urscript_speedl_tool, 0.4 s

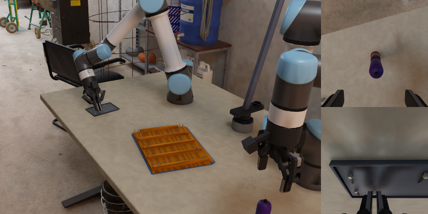R -288 755 1590, 38 79 -48, 78 0 62, 7. L 288 491 679, 0 100 0, -32 0 95, 85. Camera 1547, 2 43 90, 100 -4 0

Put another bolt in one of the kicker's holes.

speedl(in_tool([-0.079, 0.006, -0.048, 0.02, 0.14, 0.03]), a=5) # right
rq_move(236) # right
speedl(in_tool([0.000, 0.000, 0.000, 0.00, 0.00, 0.00]), a=5) # left
rq_move(0) # left
